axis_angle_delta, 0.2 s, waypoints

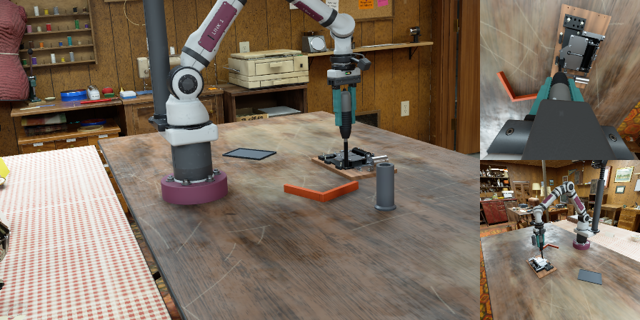R 422 -30 147, 0 -1 -100, 99 11 0, 32. Camera -315 -1402 450, 29 92 -25, 95 -32 -7

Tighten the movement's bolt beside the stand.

position: 0.0 0.0 -0.4; rotation: -0.46 -0.89 -0.04 0.3; gripper: 0.0
